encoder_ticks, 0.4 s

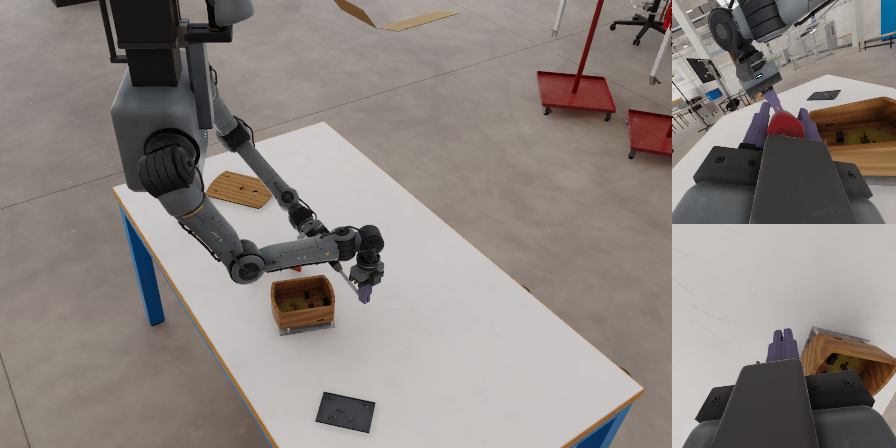R joints 22 -1 -21 70 14 -96 59, 534 -158 880, -4 -12 -99, -81 -58 10, 2. L joints 14 29 -59 75 -8 42 -9, 426 -10 933, 35 -93 11, -78 -35 -52, 39. Torso joints 569. Base. Camera 326 -1477 2277, 7 76 -64, 100 -7 3
2301,2041,1814,2843,2203,961,2723,2,2209,2373,1375,2901,1961,2528,1946,39,569,0,0,2048

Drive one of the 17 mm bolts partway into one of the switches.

2301,2040,1816,2844,2202,960,2722,0,2208,2372,1374,2897,1962,2533,1944,0,569,0,0,2048
